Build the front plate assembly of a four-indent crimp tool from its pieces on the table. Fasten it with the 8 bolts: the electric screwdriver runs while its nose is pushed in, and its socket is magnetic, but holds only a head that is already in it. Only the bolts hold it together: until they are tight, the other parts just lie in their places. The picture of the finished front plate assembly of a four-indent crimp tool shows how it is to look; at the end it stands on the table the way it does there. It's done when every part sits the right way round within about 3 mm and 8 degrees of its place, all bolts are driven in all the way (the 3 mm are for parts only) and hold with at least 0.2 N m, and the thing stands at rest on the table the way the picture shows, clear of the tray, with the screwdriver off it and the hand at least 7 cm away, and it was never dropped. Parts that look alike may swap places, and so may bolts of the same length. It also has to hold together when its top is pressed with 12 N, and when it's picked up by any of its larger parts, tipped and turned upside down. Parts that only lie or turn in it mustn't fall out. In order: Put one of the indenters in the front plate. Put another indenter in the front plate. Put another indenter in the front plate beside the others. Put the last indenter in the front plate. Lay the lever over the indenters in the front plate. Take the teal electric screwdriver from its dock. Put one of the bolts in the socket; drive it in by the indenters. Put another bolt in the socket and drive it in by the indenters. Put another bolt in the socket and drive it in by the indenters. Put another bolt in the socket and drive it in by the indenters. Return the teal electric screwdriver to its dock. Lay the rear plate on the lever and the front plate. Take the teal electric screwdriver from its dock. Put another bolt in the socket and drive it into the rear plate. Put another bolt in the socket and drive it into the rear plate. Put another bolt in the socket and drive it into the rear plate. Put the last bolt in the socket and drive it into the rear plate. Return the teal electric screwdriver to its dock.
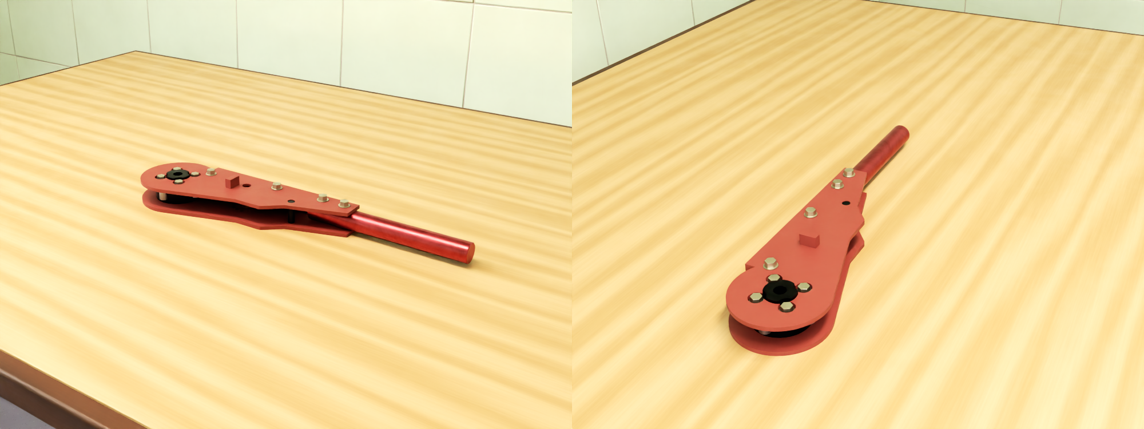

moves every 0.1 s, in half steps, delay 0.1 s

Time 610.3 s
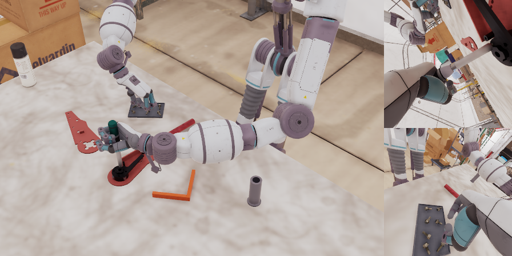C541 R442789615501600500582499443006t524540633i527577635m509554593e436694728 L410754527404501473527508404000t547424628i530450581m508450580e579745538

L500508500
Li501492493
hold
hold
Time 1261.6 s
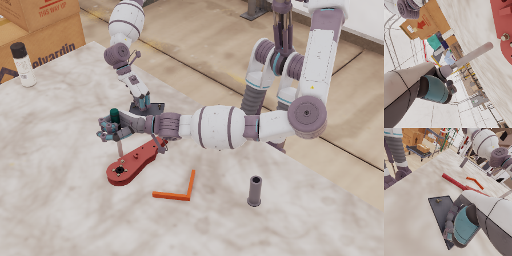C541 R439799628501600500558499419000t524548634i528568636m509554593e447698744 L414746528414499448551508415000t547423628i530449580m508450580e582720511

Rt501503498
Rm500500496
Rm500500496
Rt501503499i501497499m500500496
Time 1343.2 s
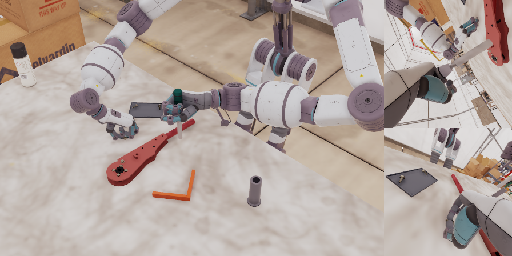C541 R425800580501600500600499505000t525548632i528569634m509555580e437717672 L472731530433500426574508433000t547423628i530448580m508450580e621698495

hold
hold
Rt501504499
Re491486499
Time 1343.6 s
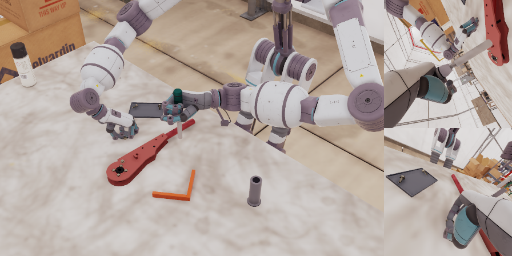C541 R425800580501600500600499505000t524548632i527569634m509556578e437717672 L472731530433500426574508433000t547423628i530448580m507450580e621698495

Ri501497499
Lm501500499
Ri500496499
hold
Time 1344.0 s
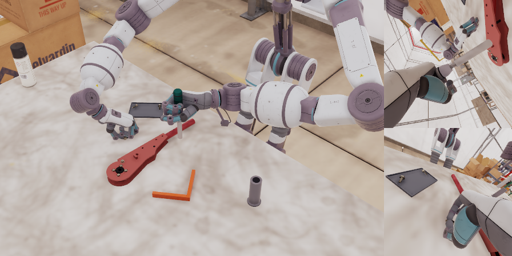C541 R425800580501600500600499505000t525549632i528569634m509556578e436715672 L472731530433500426574508433000t547423628i530448580m508450580e621698495

hold
Li500493493
hold
Ri501497498
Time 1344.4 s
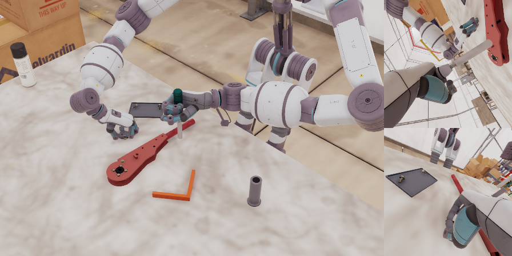C541 R425800580501600500600499505000t525549632i527568634m509556578e436715672 L472731530433500426574508433000t547423628i529448580m508450580e621698495

Li501493493
hold
Lm499499500
Ri500497499
hold
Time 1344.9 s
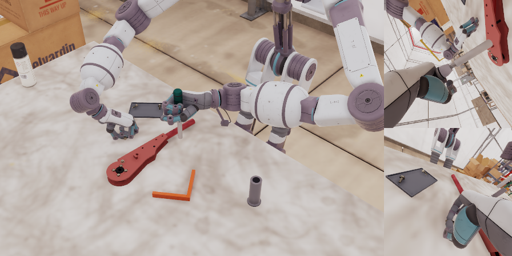C541 R425800580501600500600499505000t525549632i528568634m509556578e436715672 L472731530433500426574508433000t547423628i530448580m507450580e621698495

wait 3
Lm501500499
hold
Li502493494
Lm500500499
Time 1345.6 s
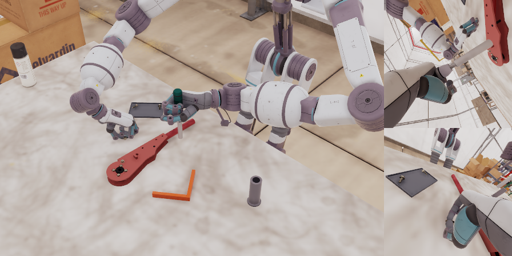C541 R425800580501600500600499505000t525549632i528568634m509556578e436715672 L472731530433500426574508433000t547423628i530448580m508450580e621698495

hold
hold
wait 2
Li500493494
hold
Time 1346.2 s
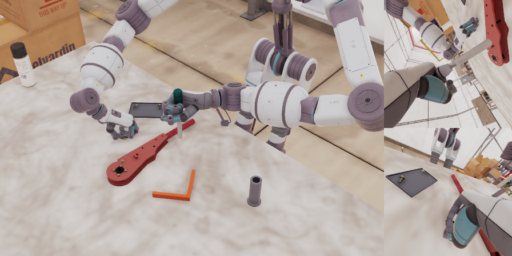C541 R425800580501600500600499505000t525549632i528568634m509556578e436715672 L472731530433500426574508433000t547423628i530448580m508450580e621698495

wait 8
Lm499499498
hold
hold
Lm500500499
hold
hold
hold
Lm501500499
Li502493494
hold
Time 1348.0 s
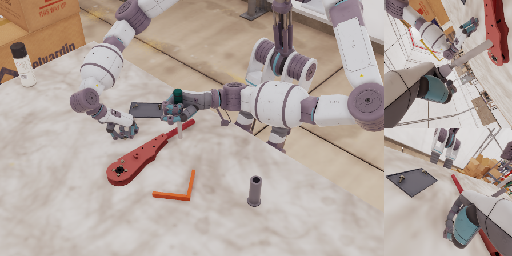C541 R425800580501600500600499505000t525549632i528568634m509556578e436715672 L472731530433500426574508433000t547423628i530448580m508450580e621698495

R500496500t501509495i501492496m500500502
R500488500t502516491i503487493
R499474503t502518490i503485491m500500501
R499460503i503484491
